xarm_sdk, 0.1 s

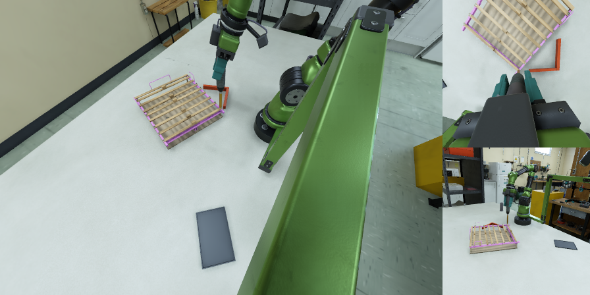R 241 59 222, 27 14 -95, 45 -89 0, 34. Camera 12 444 528, 23 -41 -88, -87 -49 0
arm.set_servo_cartesian([241.1, 58.8, 222.1, -179.8, -17.8, 27.0])
arm.set_gripper_position(309)

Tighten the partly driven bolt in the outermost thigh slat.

arm.set_servo_cartesian([241.1, 58.8, 219.1, -179.8, -17.9, 26.9])
arm.set_gripper_position(0)
